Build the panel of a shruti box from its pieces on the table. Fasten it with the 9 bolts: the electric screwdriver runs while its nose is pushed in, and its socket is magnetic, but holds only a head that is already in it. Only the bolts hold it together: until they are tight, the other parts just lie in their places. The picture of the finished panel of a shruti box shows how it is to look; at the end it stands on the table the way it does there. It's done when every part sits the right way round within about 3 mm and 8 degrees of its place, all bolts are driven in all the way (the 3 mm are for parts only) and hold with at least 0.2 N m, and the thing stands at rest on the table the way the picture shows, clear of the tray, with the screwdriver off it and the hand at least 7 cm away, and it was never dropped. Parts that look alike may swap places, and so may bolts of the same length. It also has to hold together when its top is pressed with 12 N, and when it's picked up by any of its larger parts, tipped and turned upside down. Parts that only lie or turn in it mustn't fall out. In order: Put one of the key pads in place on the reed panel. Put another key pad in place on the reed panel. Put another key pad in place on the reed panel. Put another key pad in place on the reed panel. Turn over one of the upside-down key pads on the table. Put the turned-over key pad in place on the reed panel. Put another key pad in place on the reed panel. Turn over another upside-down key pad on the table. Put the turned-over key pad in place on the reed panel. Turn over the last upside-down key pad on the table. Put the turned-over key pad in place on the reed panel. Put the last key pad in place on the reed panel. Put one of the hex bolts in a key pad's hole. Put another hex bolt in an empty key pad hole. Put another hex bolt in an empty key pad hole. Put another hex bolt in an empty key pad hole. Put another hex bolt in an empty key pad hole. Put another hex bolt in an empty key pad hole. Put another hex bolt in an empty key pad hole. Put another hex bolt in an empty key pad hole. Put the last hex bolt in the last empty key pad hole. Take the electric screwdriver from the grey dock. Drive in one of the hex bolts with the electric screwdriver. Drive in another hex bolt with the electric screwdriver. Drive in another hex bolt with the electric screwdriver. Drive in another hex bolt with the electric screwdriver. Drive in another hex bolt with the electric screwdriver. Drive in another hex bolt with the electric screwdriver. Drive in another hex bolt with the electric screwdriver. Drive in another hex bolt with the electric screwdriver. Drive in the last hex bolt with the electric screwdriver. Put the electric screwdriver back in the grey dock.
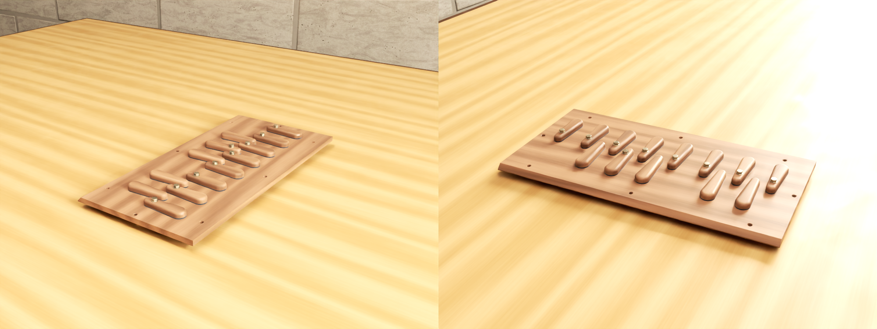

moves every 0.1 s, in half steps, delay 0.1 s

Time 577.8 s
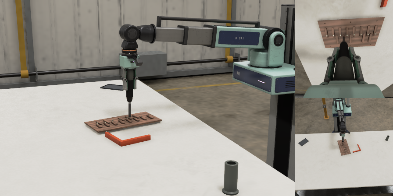C515 R480608715500600503412501453029e504555723

hold
R500514500
hold
hold
hold
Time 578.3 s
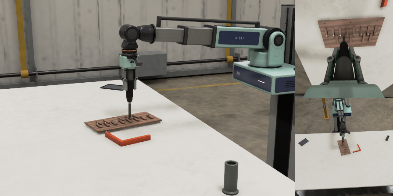C515 R480608715500600503412501453029e504555723

hold
R500514500
hold
hold
hold
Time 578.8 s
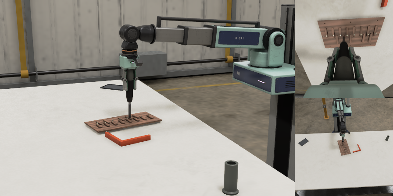C515 R481608715500600503412501453029e504555723

R498514499
hold
hold
R500514500
hold
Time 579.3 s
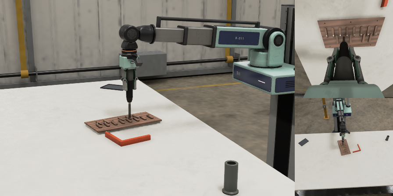C515 R480609715500600503412501453029e504555723

hold
hold
hold
hold
hold
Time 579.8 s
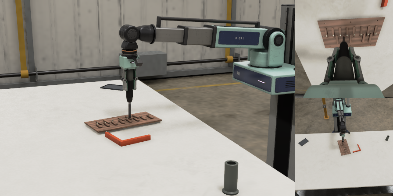C515 R480609715500600503412501453029e504555723

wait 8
R503506503497500501500
R509498508493500506500
R521498522483500514500
R532502531475500524500
R539510541470500530500
R541514541469500532500
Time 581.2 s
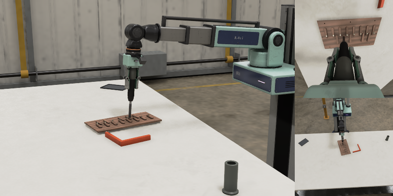C515 R484608720489599492413487453029e516556735

R539518541469500532500
R538520538469500532500
R529510528479500524500
R519496517
R497480501501500494500
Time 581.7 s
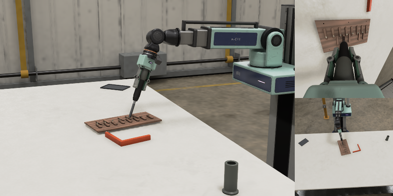C515 R493612728468590471419458459029e535563750

R478470491505500483500
R457474479511498470500
R442480469515496461500
R431484464515496454500
R427486462516494452500
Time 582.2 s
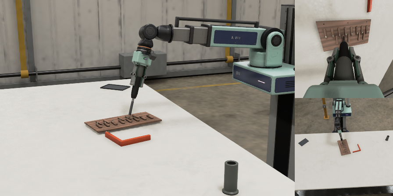C515 R485607724485596477414476456029e514555742

R436492471513496460500
R451496477511496470500
R473498486506498481500
hold
hold
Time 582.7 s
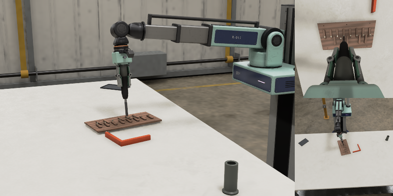C515 R474605718510598485412502453029e492553734

hold
hold
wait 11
R500502500
R498506499
R498506499
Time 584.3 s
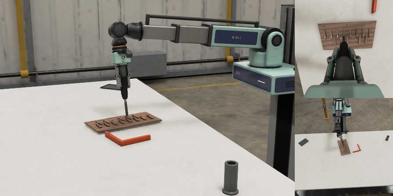C515 R474606718511598485412502453029e492554734

R500504500
R500502500
R500498500
hold
hold
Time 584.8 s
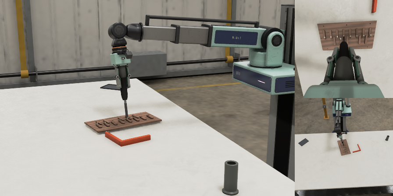C515 R473607718511598485412502453029e492554734

hold
hold
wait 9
R503500499
R504500495
R505502493
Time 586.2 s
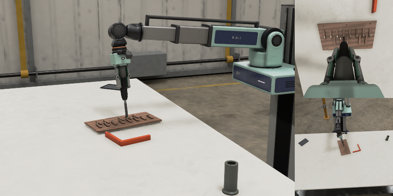C515 R474607718511598485412502453029e492554734

R503502493
R503502493
R504500491502500501500
R509498484507500505500
R513498480512498507500
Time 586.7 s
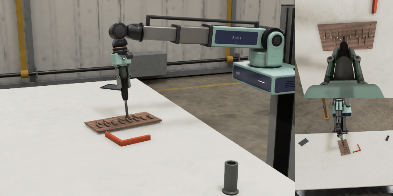C515 R474606717510599487412503453029e493554731

R514500478515498511500
R515500476516500509500
R512502477516500509500
R511502479516500509500
hold
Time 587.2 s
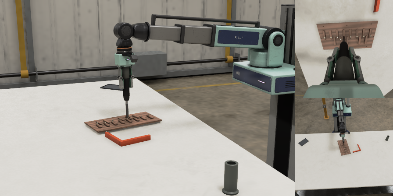C515 R477606712502600500412502452029e500553720

hold
R500498500
R500498500500500500500
R500498500
hold
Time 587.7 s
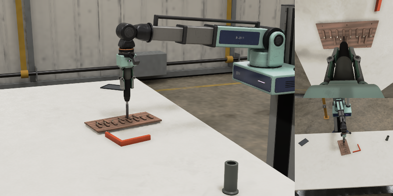C515 R478606710500600503412502452029e501553719

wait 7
R500500500
R500504500
R500510500
R500514500
R500514500
hold
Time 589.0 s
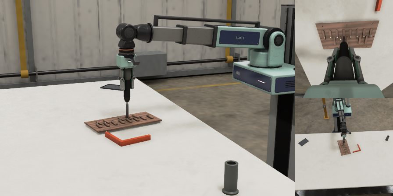C515 R478607711500600503412502452029e501554719

hold
R500510500
R500512500
hold
R500512500
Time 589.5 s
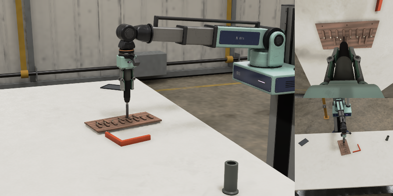C515 R478607711500600503412502452029e501554719

R500514500
hold
hold
hold
hold
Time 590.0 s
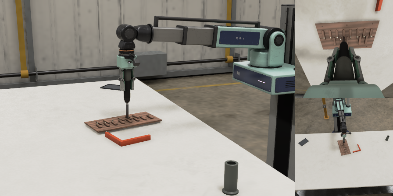C515 R478608711500600503412501452029e501554719

hold
hold
R500514500
hold
hold
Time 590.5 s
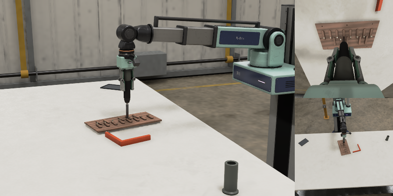C515 R478608711500600503412501452029e501555719

hold
hold
hold
R500514500
hold
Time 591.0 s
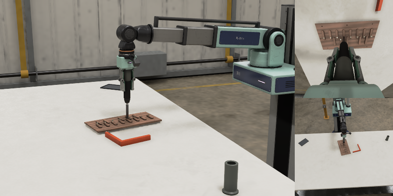C515 R478608711500600503412501452029e501555719

hold
hold
hold
R500514500
hold
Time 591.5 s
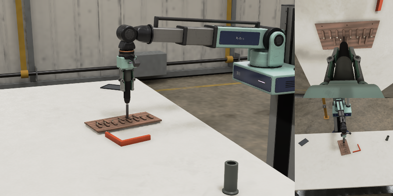C515 R478608711500600503412501452029e501555719

hold
hold
hold
hold
R500514500
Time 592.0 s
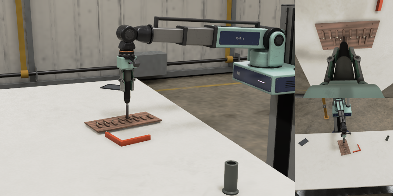C515 R478608711500600503412501452029e501555719

hold
hold
hold
hold
hold
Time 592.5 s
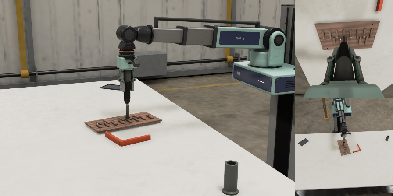C515 R478608711500600503413501451029e501555719

hold
hold
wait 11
R503506503497500501500
R508498508493500506500
R518494519486500513500
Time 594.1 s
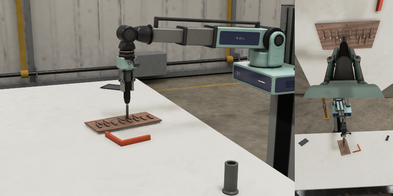C515 R478608711499600502412501452029e502555720

R529498528477500523500
R537506535470500530500
R542512540468502534500
R539516541466500533500
R540518539469500532500
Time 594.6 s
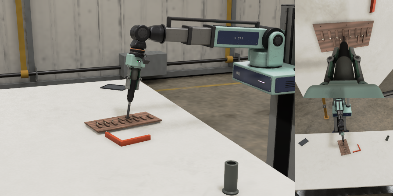C515 R485609718480596483415474455029e523559738

R532510531476500525500
R520498519
R499482506499500497500
R476474494504500486500
R450474481509498473500
